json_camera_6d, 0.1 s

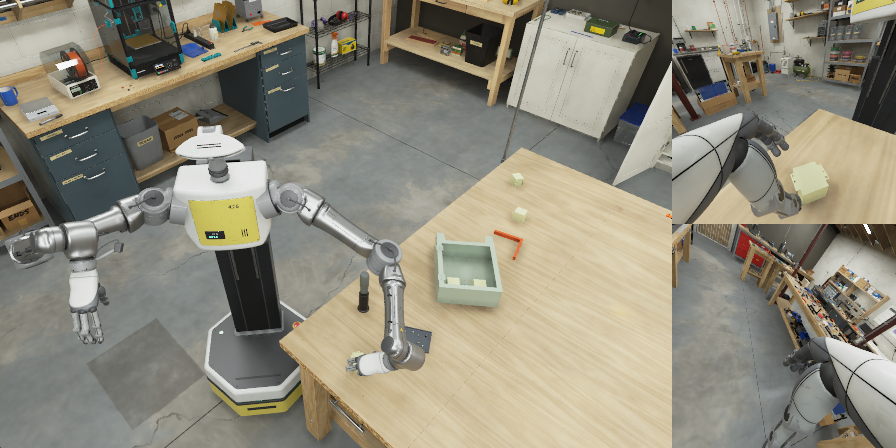R -619 253 1262, 1 73 68, 10 67 -73, 104, tips 9 -10 133, 25 112 135, 7 113 135, -11 113 131. L 94 474 1634, -12 31 94, 97 -19 18, 65, tips 12 -10 134, 26 -92 135, 7 -91 135, -11 -44 71. Base. Camera 1554, -1 -74 -68
{"right": {"position": [-0.619, 0.253, 1.262], "rotation": [0.995, -0.074, 0.065, 0.098, 0.674, -0.732], "gripper": 0.104, "thumb": [0.009, -0.010, 0.133], "index": [0.025, 0.112, 0.135], "middle": [0.007, 0.113, 0.135], "ring": [-0.011, 0.113, 0.131]}, "left": {"position": [0.094, 0.474, 1.634], "rotation": [-0.235, -0.930, 0.282, 0.965, -0.189, 0.181], "gripper": 0.065, "thumb": [0.012, -0.010, 0.134], "index": [0.026, -0.092, 0.135], "middle": [0.007, -0.091, 0.135], "ring": [-0.011, -0.044, 0.071]}, "base": [0.000, 0.000, 0.000]}

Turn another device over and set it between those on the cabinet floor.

{"right": {"position": [-0.619, 0.253, 1.262], "rotation": [0.995, -0.075, 0.065, 0.098, 0.674, -0.732], "gripper": 0.104, "thumb": [0.009, -0.010, 0.133], "index": [0.025, 0.112, 0.135], "middle": [0.007, 0.113, 0.135], "ring": [-0.011, 0.113, 0.131]}, "left": {"position": [0.091, 0.477, 1.644], "rotation": [-0.234, -0.928, 0.289, 0.965, -0.187, 0.182], "gripper": 0.065, "thumb": [0.012, -0.010, 0.134], "index": [0.026, -0.091, 0.135], "middle": [0.007, -0.091, 0.135], "ring": [-0.011, -0.044, 0.071]}, "base": [0.000, 0.000, 0.000]}
